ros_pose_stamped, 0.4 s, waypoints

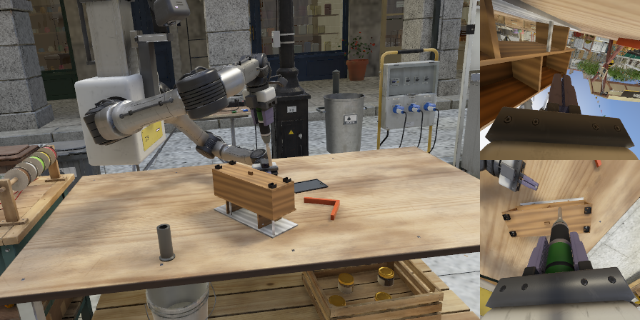R 481 -59 359, 11 15 -98, 79 -62 -1, 33. L 482 83 92, 23 -96 -18, 97 24 0, 2. Base. Camera 564 -1317 629, -13 94 -30, 99 11 -6
right_pose: {position: {x: 0.4807, y: -0.0591, z: 0.3586}, orientation: {x: -0.896, y: -0.434, z: -0.081, w: 0.045}}
right_gripper: {position: 0.0332}
left_pose: {position: {x: 0.4817, y: 0.0829, z: 0.0915}, orientation: {x: 0.474, y: 0.604, z: -0.396, w: 0.504}}
left_gripper: {position: 0.0016}
base: {forward: 0.0000, left: 0.0000, turn_left: 0.000}

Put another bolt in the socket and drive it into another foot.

right_pose: {position: {x: 0.4860, y: 0.0559, z: 0.3462}, orientation: {x: -0.889, y: -0.458, z: -0.009, w: 0.006}}
right_gripper: {position: 0.0005}
left_pose: {position: {x: 0.4821, y: 0.0832, z: 0.0919}, orientation: {x: 0.474, y: 0.603, z: -0.396, w: 0.504}}
left_gripper: {position: 0.0003}
base: {forward: 0.0001, left: -0.0002, turn_left: 0.000}
